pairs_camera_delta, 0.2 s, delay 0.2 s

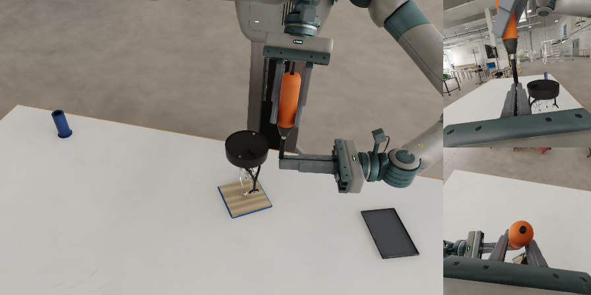R 131 -57 783, -14 98 15, -97 -17 19, 36. L 144 34 884, -100 -5 7, 8 -68 73, 3. Base. Camera 1626, -1 -73 -68

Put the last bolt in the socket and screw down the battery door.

R: position x=+0 y=+2 z=+1 rotation rx=+0.1 ry=+0.0 rz=+0.1 grip=-10 | L: position x=-1 y=+1 z=+0 rotation rx=+0.0 ry=-0.4 rz=+0.4 grip=+15
